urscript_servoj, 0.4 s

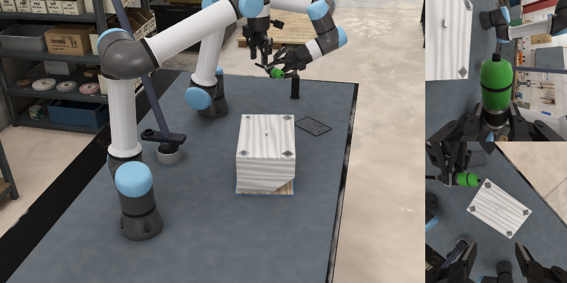R joints 38 5 66 71 90 -7, 380 0 472, 0 0 -100, 71 -71 0, 62. L joints 1 15 82 32 68 -82, 394 191 339, -84 -36 -40, -38 -12 92, 35. Camera 736 -1582 1143, -28 80 -53, 95 29 -6
servoj([0.6600, 0.0946, 1.1488, 1.2395, 1.5663, -0.1261]) # right
rq_move(68) # right
servoj([0.0138, 0.2602, 1.4357, 0.5635, 1.1836, -1.4386]) # left
rq_move(152) # left

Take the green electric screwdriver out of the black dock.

servoj([0.0454, 0.2426, 1.4649, 0.5830, 1.0434, -1.8483]) # left
rq_move(181) # left
